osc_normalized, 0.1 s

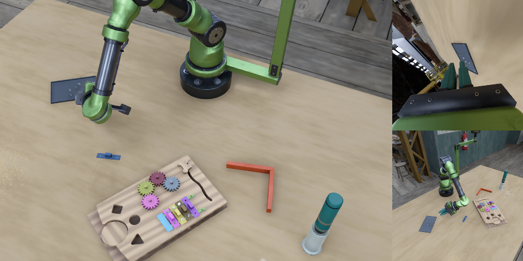R 266 -260 84, -59 -61 -52, 59 12 -80, 12. Camera 936 397 993, -57 -26 -78, -42 91 0

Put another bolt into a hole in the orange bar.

[-0.044, -0.100, -0.003, -0.116, -0.130, -0.120, 0.75]
